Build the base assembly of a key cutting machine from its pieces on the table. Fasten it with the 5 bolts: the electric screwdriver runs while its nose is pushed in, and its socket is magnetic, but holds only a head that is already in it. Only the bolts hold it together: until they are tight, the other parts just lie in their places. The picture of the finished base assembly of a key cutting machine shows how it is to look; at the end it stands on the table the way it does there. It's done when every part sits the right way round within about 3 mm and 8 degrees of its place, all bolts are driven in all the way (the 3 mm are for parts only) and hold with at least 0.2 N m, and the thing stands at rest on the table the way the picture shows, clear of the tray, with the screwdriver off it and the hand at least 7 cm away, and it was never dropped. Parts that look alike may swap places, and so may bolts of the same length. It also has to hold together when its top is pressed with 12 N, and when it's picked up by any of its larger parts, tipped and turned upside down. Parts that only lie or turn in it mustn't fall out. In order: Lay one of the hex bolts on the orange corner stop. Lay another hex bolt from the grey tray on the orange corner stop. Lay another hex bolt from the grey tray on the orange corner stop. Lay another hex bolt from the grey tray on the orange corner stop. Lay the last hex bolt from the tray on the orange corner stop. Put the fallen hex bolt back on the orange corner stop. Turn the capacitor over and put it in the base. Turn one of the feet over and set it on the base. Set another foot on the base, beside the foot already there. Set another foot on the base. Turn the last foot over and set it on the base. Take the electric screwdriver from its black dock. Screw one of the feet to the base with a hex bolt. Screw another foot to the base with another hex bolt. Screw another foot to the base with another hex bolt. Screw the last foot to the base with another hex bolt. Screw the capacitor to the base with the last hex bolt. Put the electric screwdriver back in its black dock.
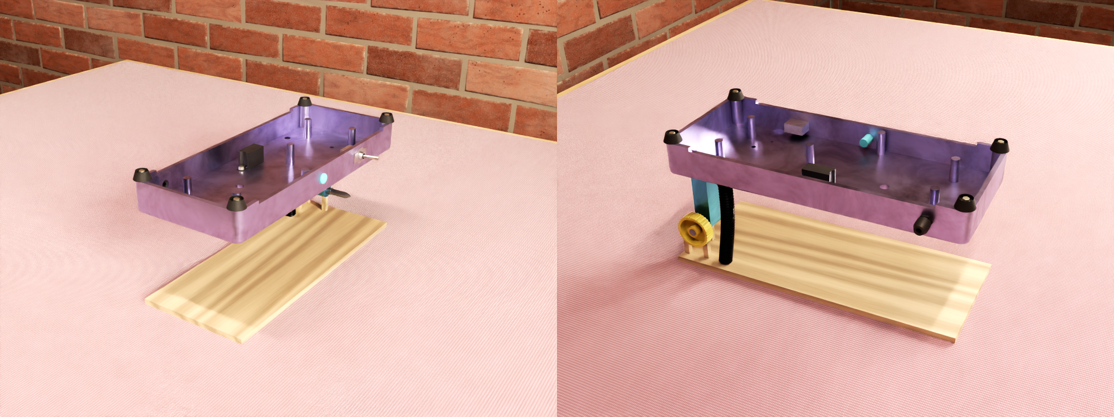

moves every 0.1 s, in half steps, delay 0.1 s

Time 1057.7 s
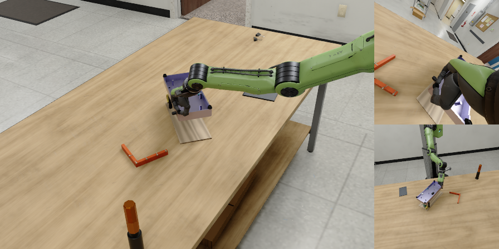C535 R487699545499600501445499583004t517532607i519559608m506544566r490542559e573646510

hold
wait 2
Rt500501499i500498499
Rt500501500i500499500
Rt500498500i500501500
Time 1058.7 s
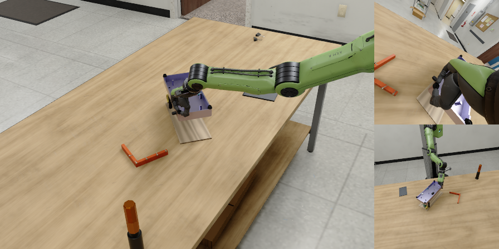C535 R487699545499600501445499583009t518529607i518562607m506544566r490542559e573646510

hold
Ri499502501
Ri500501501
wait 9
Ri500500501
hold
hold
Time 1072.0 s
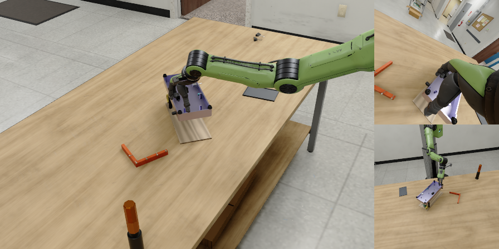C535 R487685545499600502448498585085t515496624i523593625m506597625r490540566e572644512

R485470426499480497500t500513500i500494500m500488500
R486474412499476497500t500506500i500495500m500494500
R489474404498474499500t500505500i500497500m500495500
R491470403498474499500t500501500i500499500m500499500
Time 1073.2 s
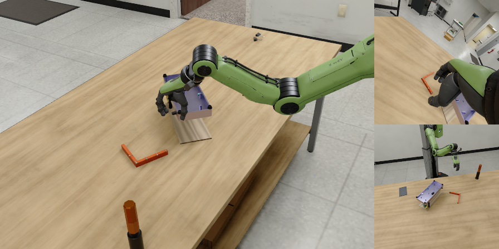C535 R484665495500600500413500550049t515516624i523580625m506579625r490540566e568651493

R506488472500492500500
hold
hold
hold
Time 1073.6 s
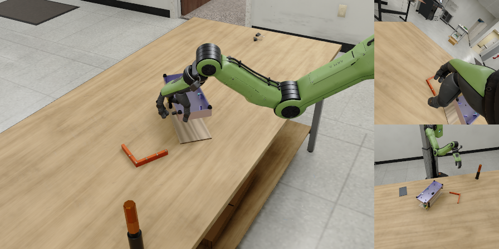C535 R485662488499600500409499542052t515513624i523580625m506580625r490540566e568652490

hold
hold
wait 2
B502500502
R495500490499498502500 B511500513
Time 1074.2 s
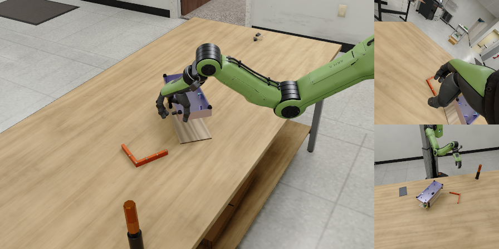C535 R485662488499600500409500542052t515513624i523580625m506580625r490540566e568652490

R489500466497492501500 B527501530
R477504440496486499500 B541502547
R472508428494484498500 B550502556
R482506440496486499500 B552503558
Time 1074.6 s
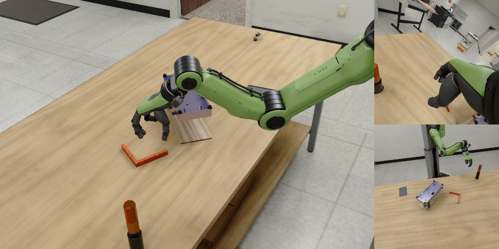C535 R466662457499600497403500525052t515513624i523580625m506580625r490540566e552652475

R499498470498492499500 B549502555
R507494498500500500500 B539502543
R508496531501508503500 B524501527
R507496556503512503500 B507500512
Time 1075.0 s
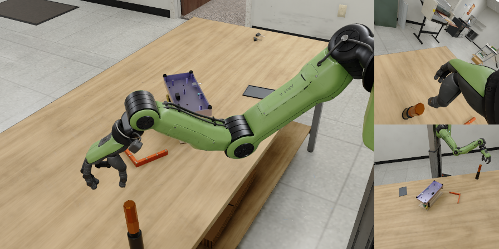C535 R445662416501600496400501507052t515513624i523580625m506580625r490540566e527651446

R509494561504514501500 B489500513
R510494531 B473500526
R510496485497496501500 B465499537
R507496464497492501500 B468499536
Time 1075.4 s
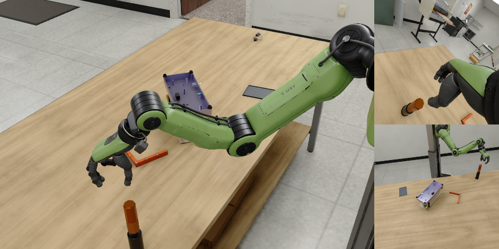C535 R452663418500600497400500508052t515513624i523580625m506580625r490540566e529652448

R500500483500496500500 B480500522
R490504526503506499500
R485506552504512500500
R490504543504510501500
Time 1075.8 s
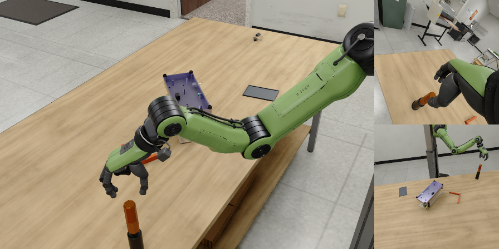C535 R459662412500600498400500503052t515513624i523580625m506580625r490540566e535652445

R499500525502506501500
hold
hold
hold
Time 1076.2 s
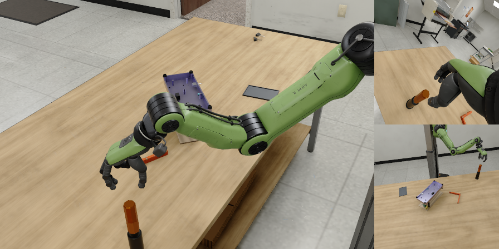C535 R458662417499600500400499507052t515513624i523580625m506580625r490540566e535652449

R497500501500500500500
hold
hold
hold
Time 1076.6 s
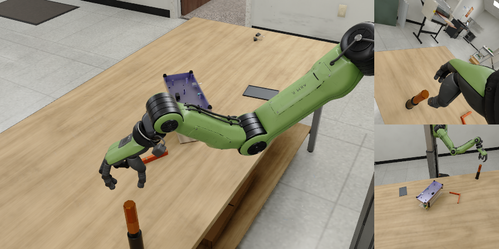C535 R458662418499600500400499507052t515513624i523580625m506580625r490540566e535652450

hold
hold
R500506500
R498522499
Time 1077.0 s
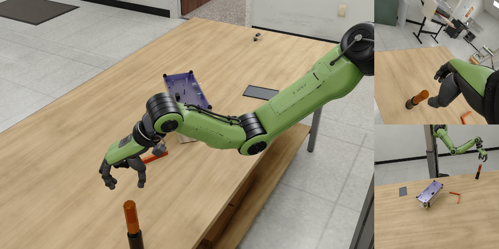C535 R458662418499600500400499507052t515513624i523580625m506580625r490540566e535652450

R498538499
R497542501
R499536502
R500518500
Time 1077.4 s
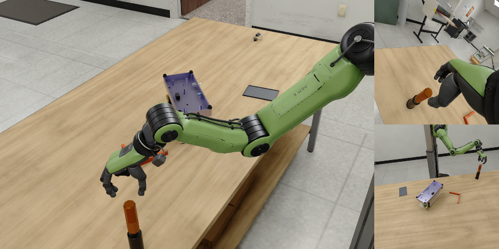C535 R457670418499600500400500507052t515513624i523580625m506580625r490540566e537654450

hold
R501498498
hold
hold
R500500500
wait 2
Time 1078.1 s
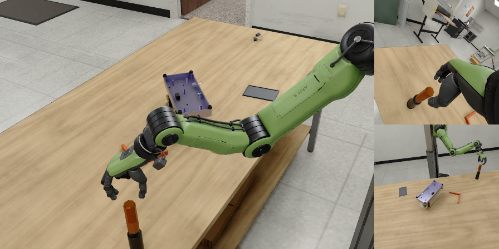C535 R457671418499600499400499507052t515513624i523580625m506580625r490540566e537655451

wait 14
R500512500
R499530497500498500500
R497548497500496500500
R498560499500496500500
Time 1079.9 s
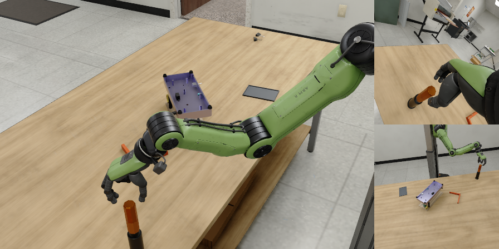C535 R457676417499600499400499506052t515513624i523580625m506580625r490540566e538656451

R500564500500496500500
R501560498499496502500
R501552498499496502500
R502546501
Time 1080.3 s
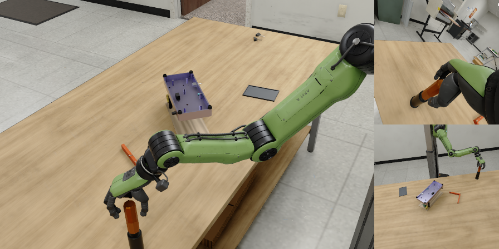C535 R457689417499600499400499503052t515513624i523580625m506580625r490540566e542660452

R500534500500498500500
R500524500
R500514500
hold
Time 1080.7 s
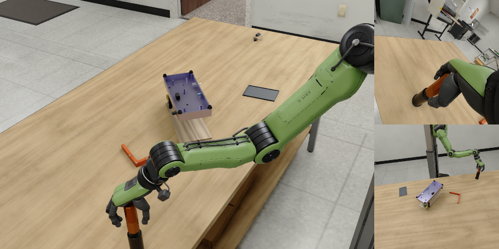C535 R457696417499600499400499501052t515513624i523580625m506580625r490540566e544662452

hold
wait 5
R500502500
R503506499500498500500
R503510499
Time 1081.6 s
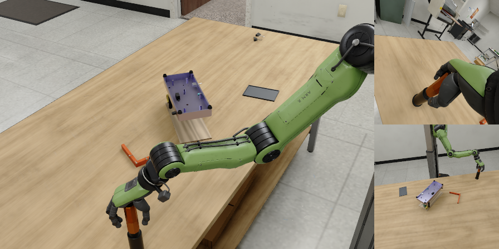C535 R457697418499600499400499501052t515513624i523580625m506580625r490540566e544662453

R501508498
R500506500
R500504500
R500504500
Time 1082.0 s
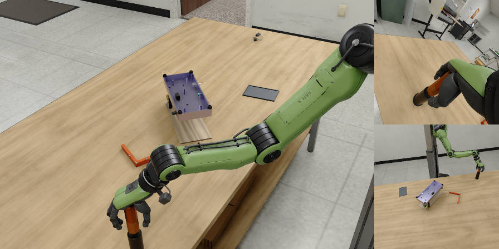C535 R457698417499600499400499500052t515513624i523580625m506580625r490540566e545662453

R500506500
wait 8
Rt500506500i500495500m500496500
hold
Rt500505500i500495500m500496500
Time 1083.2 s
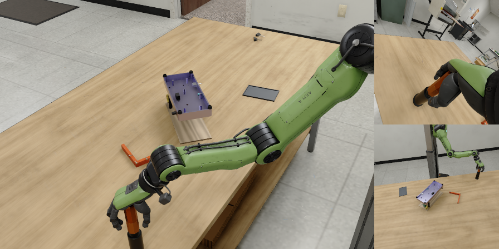C535 R457698417499600499400499500049t515514624i523579625m506579625r490540566e545662453

Rt500504500i500495500m500496500
Rt500504500i500495500m500496500
Rt500504500i500495500m500496500
Rt500504500i500495500m500496500
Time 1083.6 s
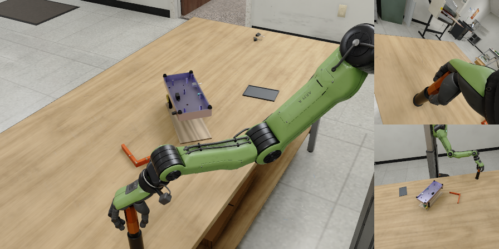C535 R457698417499600499400499500037t515521625i523572625m506573625r490540566e545662453

Rt500505500i500495500m500496500
Rt500505500i500495500m500496500
Rt500502500i500495500m500496500
Rt500499500i500495500m500496501
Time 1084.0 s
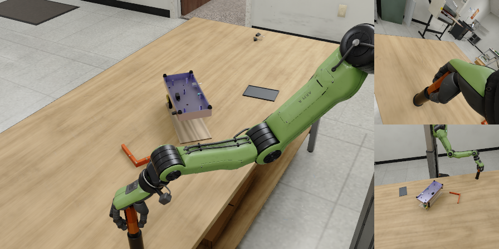C535 R457698417499600499400499500027t515525625i523566625m506568625r490540566e545662453

Ri500500499m500496501
Rt501512497i499496498m500497498r500500499
Rt502524493i499490497m500493496r500500497
Rt503533488i498485496m500488494
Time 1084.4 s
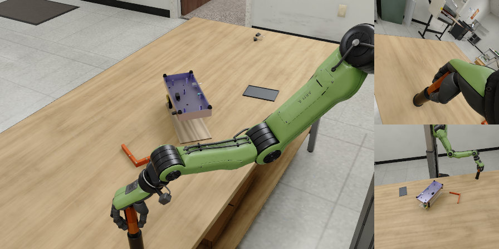C535 R457698417499600499400499500024t515526624i523564625m506565625r490540565e545662453

Ri498485495m500487494r500500497
Rt503531488m499486494r500500497
Rr500500497
Rr500500497
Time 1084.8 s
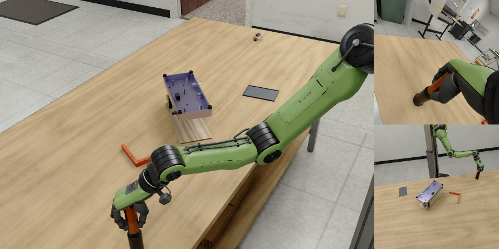C535 R457698417499600499400499500021t515528624i524562625m506565625r490540561e545662453

Rr500501497
Rr500501497
hold
Rr500501498
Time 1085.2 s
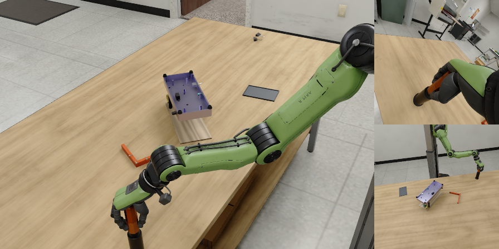C535 R457698417499600499400499500021t515528624i524562625m506565625r490541557e545662452

hold
Rr500501499
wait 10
R502492501
R502474501500502500500
R500450500500504500500i497485495
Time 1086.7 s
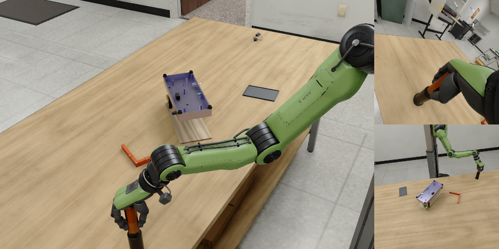C535 R457698417499600499400500501021t515528624i524563625m506565625r490543556e545662453

R498430499500504500500
R501422498500504500500
R501422498500504500500
R503430499
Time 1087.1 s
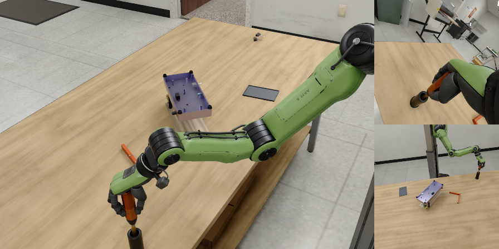C535 R457683417499600499400499504021t515528624i523563625m505565625r490543556e542659452

R503436499500502500500
R502448501500502500500
R501458503500502500500
R502474501
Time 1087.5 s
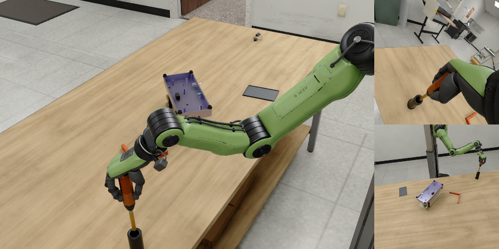C535 R457672417499600499400499506021t515528624i523563625m505565625r490543556e538656451

R500488500
hold
hold
hold
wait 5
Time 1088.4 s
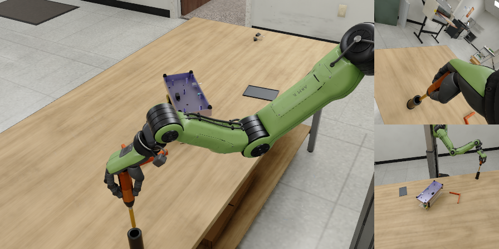C535 R457669417499600500400499506021t515528624i523563625m505565625r490543556e537654450

hold
hold
hold
hold
hold
hold
hold
hold
Rt502530489
hold
hold
Rt502530488
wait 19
Rm500485493
hold
hold
hold
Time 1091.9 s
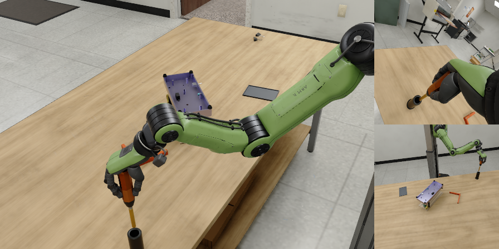C535 R457669417499600499400499506021t515528624i523563625m506565625r490543556e537654450

hold
hold
hold
hold
hold
hold
hold
hold
hold
hold
hold
hold
hold
hold
hold
hold
hold
hold
hold
hold
hold
hold
hold
hold
hold
hold
hold
hold
Rt502530489
hold
hold
hold
hold
hold
hold
hold
hold
hold
hold
hold
hold
hold
hold
Rt503530489
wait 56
Rt504530489
hold
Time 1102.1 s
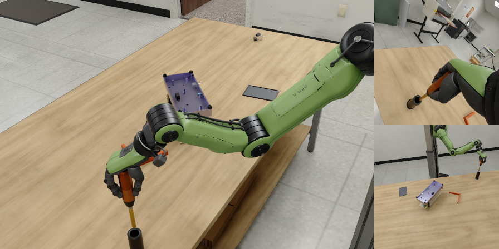C535 R457669417499600499400499506021t515528624i523563625m506565625r490543556e537654450

Rt503530489
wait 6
Rt502530489
hold
hold
hold
hold
Rt501530489
hold
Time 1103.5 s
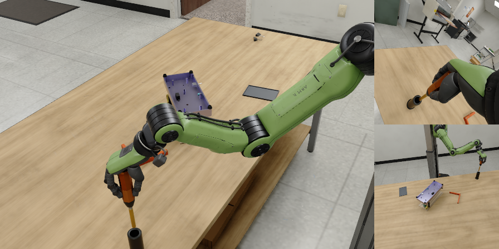C535 R457669417499600500400499506021t516528624i523563625m506565625r490543556e537654450

hold
hold
hold
Rt503530489
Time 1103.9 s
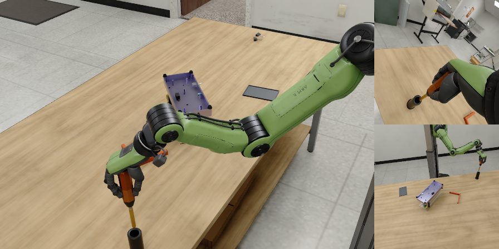C535 R457669417499600499400499506021t515528624i523563625m506565625r490543556e537654450

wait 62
Rt504530489
hold
Rt503530489
hold
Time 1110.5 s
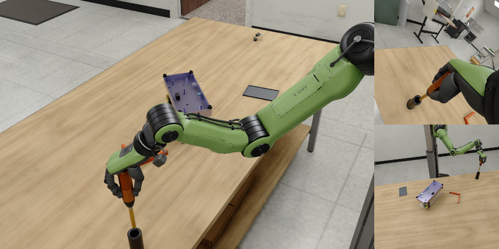C535 R457669417499600499400499506021t516528625i523563625m506565625r490543556e537654450

hold
hold
hold
hold
hold
Rt502530489
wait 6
Rt501530489
hold
hold
